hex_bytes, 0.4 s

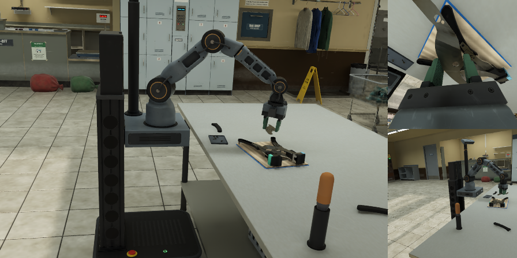R 366 469 1630, -7 100 1, 91 7 -41, 44. Base. Camera 567, 1 29 96, 100 -5 0

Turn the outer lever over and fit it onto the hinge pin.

43B9E48328AB765874A28800800800
